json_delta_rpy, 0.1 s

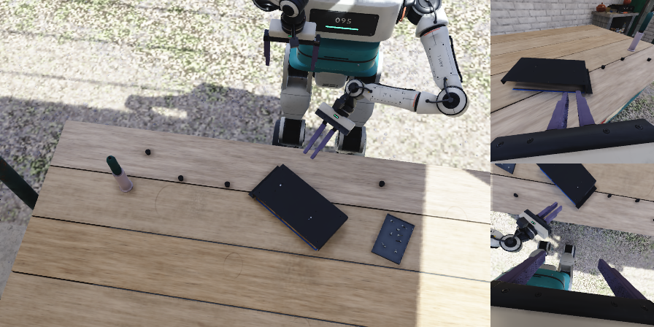R 267 -144 356, 0 0 -100, 0 -100 0, 128. L 428 -46 91, 69 -47 -54, -47 -87 16, 18. Base. Camera 1278 -70 1661, -44 -11 -89, -16 99 -4

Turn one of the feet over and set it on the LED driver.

{"left": {"position": {"x": 4.1, "y": 22.5, "z": -1.4}, "rotation": {"roll": 0.5, "pitch": 6.5, "yaw": 3.4}, "grip": 0.17}}
